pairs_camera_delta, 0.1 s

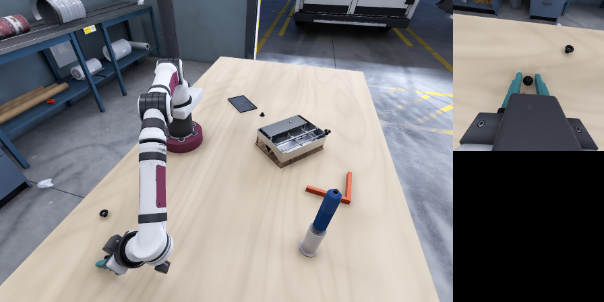R -300 263 563, -68 38 62, 30 -63 71, 28. Camera 591, 0 -75 -66

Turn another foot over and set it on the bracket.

position x=+0 y=+1 z=+0 rotation rx=-0.1 ry=+0.0 rz=+0.0
